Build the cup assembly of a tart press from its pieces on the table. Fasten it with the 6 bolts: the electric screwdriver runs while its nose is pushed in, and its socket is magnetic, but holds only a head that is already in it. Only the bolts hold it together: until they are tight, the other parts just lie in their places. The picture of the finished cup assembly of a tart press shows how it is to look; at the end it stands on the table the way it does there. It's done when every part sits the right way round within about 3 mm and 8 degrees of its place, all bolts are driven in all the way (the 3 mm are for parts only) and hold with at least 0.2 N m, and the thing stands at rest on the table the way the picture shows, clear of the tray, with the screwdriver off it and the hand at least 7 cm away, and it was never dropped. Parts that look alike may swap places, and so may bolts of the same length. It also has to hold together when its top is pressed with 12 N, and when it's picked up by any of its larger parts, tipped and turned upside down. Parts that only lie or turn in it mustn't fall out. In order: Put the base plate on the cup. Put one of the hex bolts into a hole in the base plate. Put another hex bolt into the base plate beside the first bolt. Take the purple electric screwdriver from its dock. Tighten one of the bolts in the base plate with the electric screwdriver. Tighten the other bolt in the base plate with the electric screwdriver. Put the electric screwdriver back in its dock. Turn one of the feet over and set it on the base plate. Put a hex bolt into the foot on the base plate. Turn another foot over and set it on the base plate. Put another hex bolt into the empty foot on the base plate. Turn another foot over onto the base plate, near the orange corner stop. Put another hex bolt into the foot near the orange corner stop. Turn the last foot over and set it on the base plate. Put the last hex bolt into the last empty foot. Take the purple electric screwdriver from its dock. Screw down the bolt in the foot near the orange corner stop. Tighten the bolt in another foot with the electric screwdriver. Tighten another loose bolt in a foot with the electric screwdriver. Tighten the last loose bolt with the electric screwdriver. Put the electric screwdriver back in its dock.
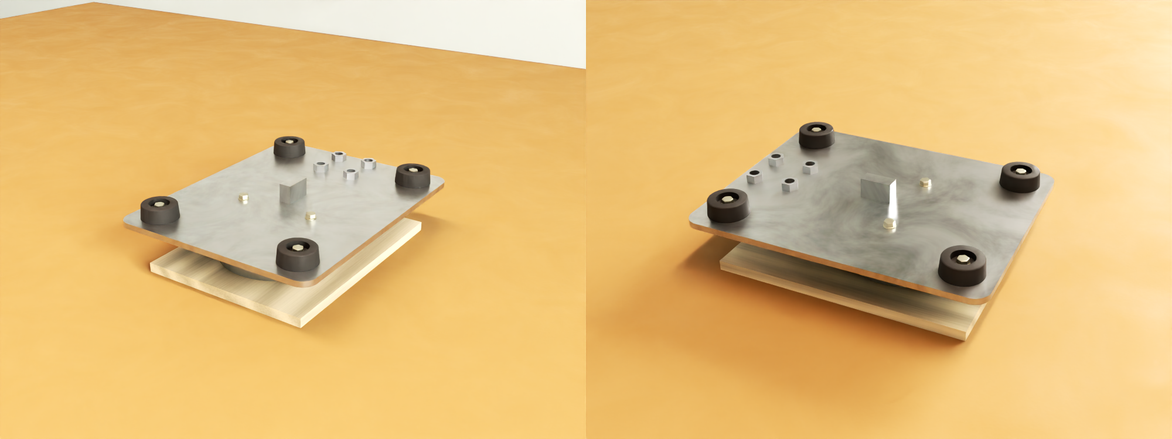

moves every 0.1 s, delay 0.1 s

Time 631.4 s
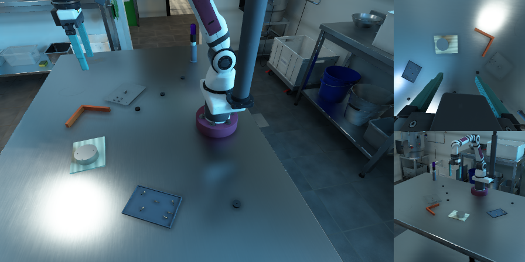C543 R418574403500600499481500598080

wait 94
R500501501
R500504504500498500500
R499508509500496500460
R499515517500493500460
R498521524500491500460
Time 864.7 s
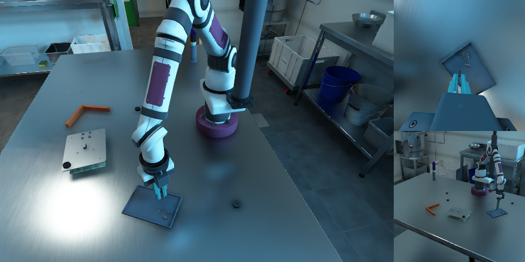C543 R473642332497600506416501446006

R461498511516494512500
R461497512516494512500
R462496513516495512500
R463496513516495513500
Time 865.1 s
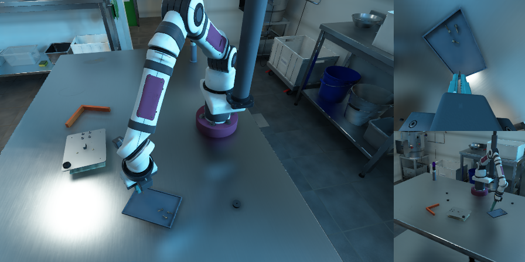C543 R457641336481595526420501439006

R463496514516495513500
R463495513516495513500
R464494513516496513500
R465494514516496513500
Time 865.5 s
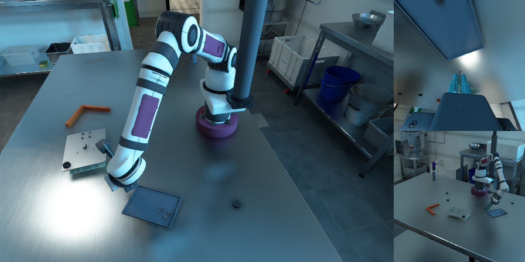C543 R442638342464582544424502435006

R464494515516496514500
R463494515516497514500
R463493515516497514500
R464493516515497514500
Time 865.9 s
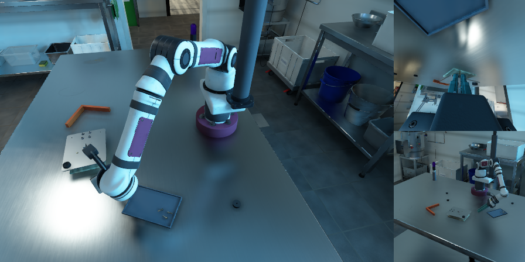C543 R427636348449563559426503433006

R465493517515497514500
R466494517515497514500
R469495516514497513500
R473495514512498511500
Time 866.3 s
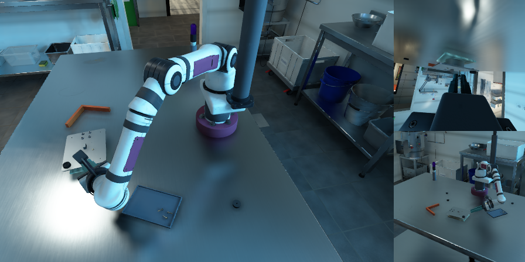C543 R412633355437539568428503431006

R481496510508498508500
R488498506505499505500
R494499503503499503500
hold
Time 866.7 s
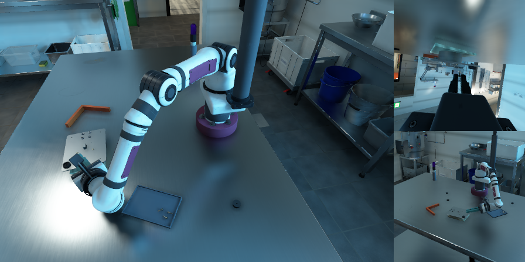C543 R405631358433525570428503430006

hold
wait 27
R497500500
R494500499
R488501498499500500500
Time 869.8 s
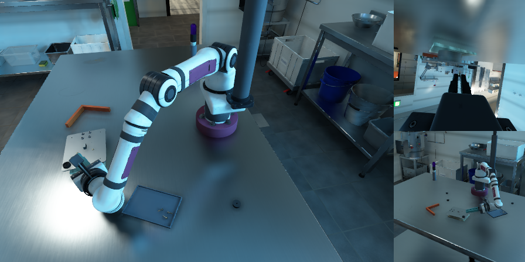C543 R405631358433524570429503430006

R483501497
R482501497499500501500
R483501497
R487502497
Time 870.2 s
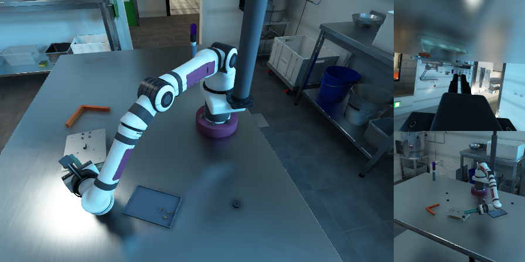C543 R399631357433525570428502431006

R493502498
R497501499
hold
hold
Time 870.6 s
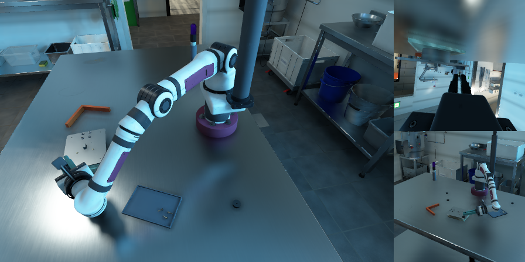C543 R395632357433524570428501430006

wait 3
R500501499
R500503499
R500504500
R500503500
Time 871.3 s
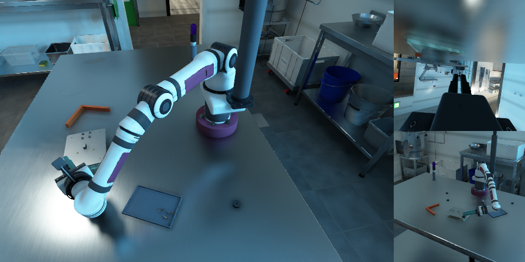C543 R395633356433524570428501430006

R501502500
R501502500
R500502500
hold
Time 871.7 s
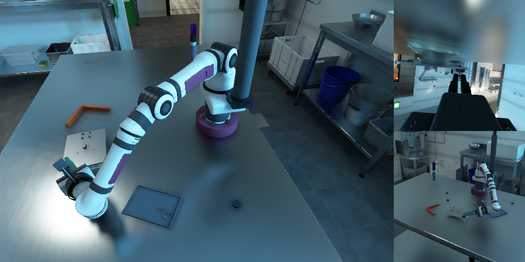C543 R395634356433524570428501430006

R500502500
R500503500
R500504500
R500500500
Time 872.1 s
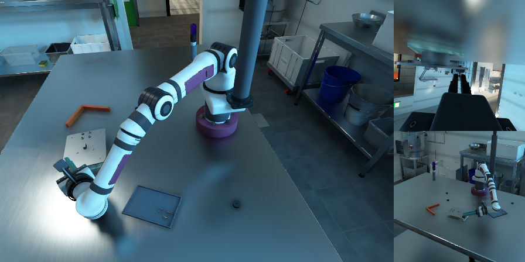C543 R395634356433524570428501430006

hold
hold
hold
hold
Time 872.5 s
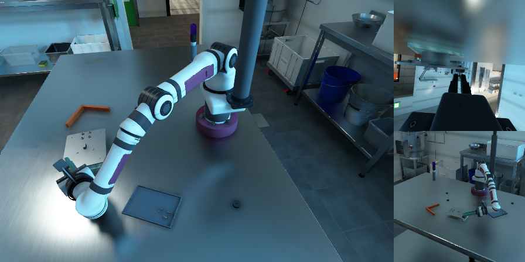C543 R395634356433524570428501430006

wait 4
R500499500
hold
R500499500
hold
R500501500
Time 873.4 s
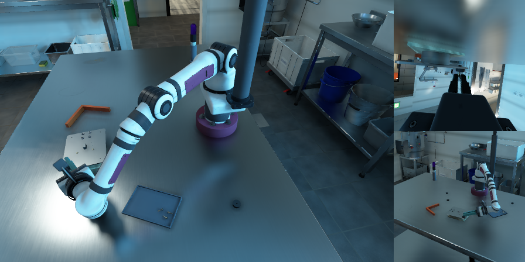C543 R395634356433524570428501430006

hold
R500501501
R500501500
R500501500
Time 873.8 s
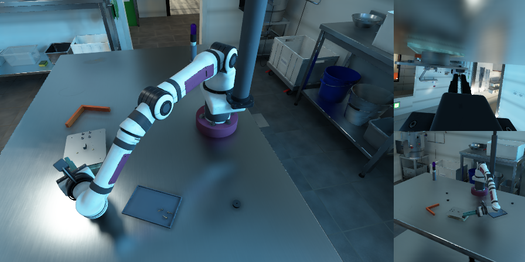C543 R395634357433524570428501430006

hold
R500502500
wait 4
R500501500
R500499499
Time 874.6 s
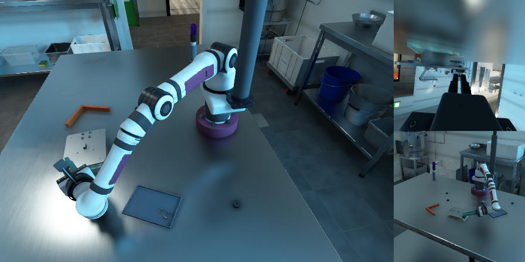C543 R395634356433524570428501430006

R500498499
R500499500
hold
R499501500
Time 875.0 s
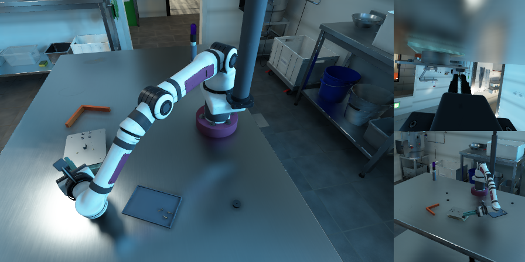C543 R395634356433524570428501430006

R499501500
hold
R500501500
hold
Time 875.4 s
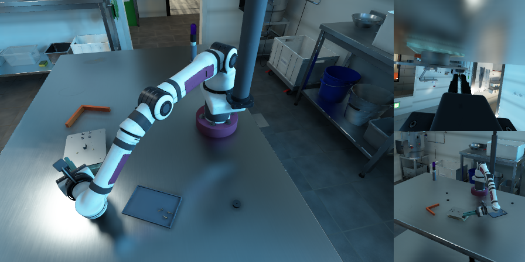C543 R395634356433524570428501430006

hold
R501501500
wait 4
R500500500
R500498500
hold
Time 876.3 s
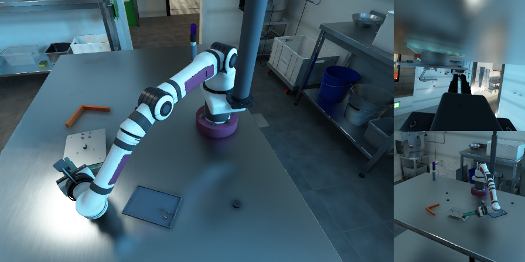C543 R395634356433524570428501430006

hold
hold
R500501500
hold
R500502501
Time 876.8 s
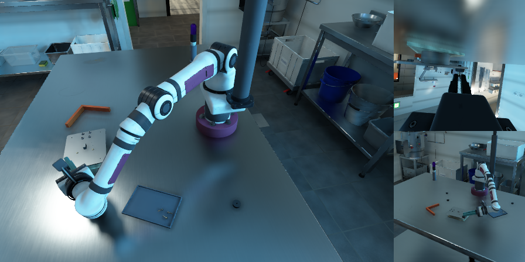C543 R395634356433524570428501430006

hold
R500501500
hold
hold
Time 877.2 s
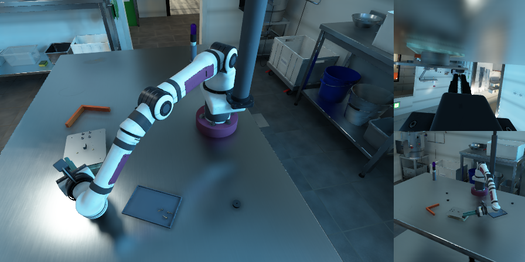C543 R395634356433524570428501430006

hold
hold
R500500500
hold
hold
R500500499
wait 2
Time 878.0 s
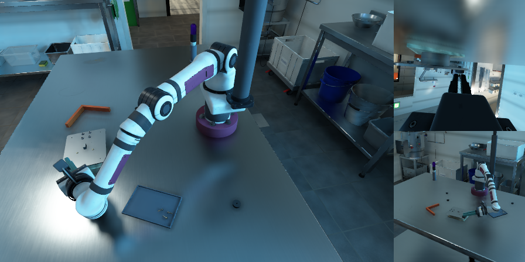C543 R395634356433524570428501430006

R500501500
hold
hold
hold
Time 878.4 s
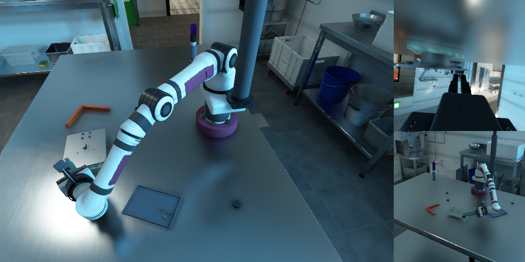C543 R395635356433524570428501430006

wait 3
R501501500
hold
R501501500
hold
R501500500500500500514
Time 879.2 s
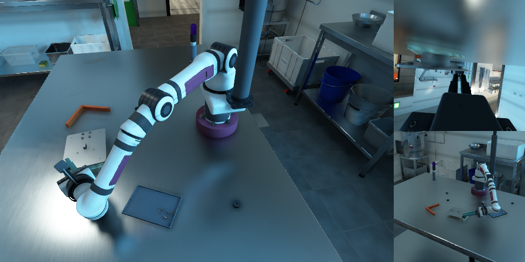C543 R395635356433524570428501430006

R500500500500500500504
R500500500
R501499499
R502497498500500500506
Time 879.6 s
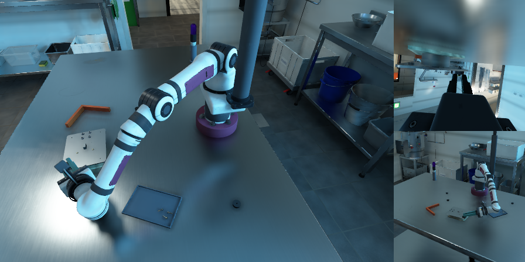C543 R396635356433524570428501430010

R505493496
R509489493
R509488491
R507490492
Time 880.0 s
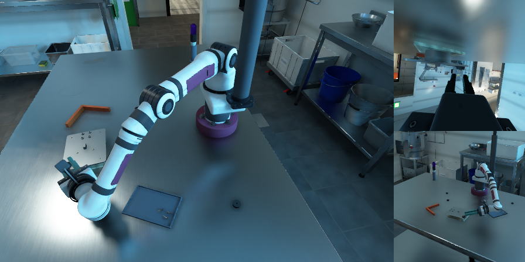C543 R398632354432524570428501430016

R504494495
hold
hold
hold
hold
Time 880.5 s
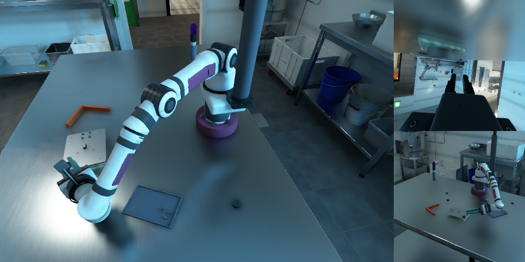C543 R400630352433524570428501430016

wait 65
R500499503499500499500
R499498508497501498520
R499498516495503495500
R499497524493505493500
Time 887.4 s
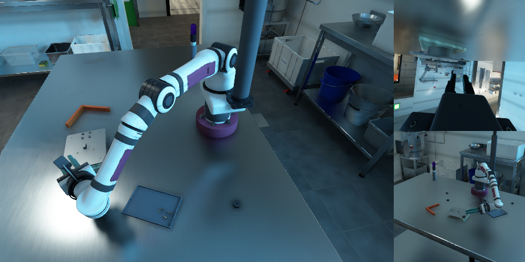C543 R399629354434528570428501431016

R498496531491506490500
R498496537488507488500
R500497540487508488500
R503498540486508488500
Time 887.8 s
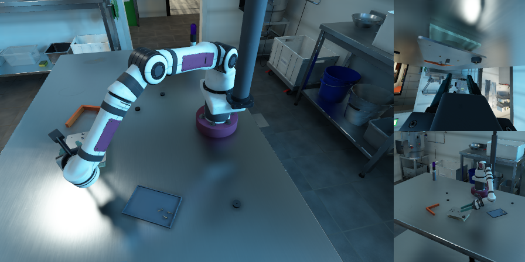C543 R398628368445546569423502437036

R504499539486508488500
R505500537486508488500
R506500536485509489500
R507500537485509489500
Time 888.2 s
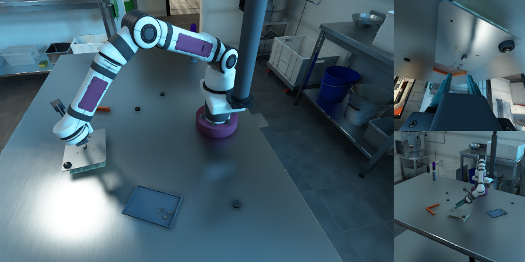C543 R400628384461567563417504444036

R509501537485508490500
R510503536485508491500
R511503534484508491500
R512504533484508491500
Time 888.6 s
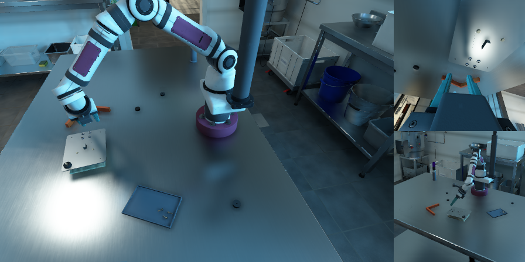C543 R404629399478584549412504453036

R513504532484508492500
R514504531484508492500
R515504529484507493500
R515505528484507494500
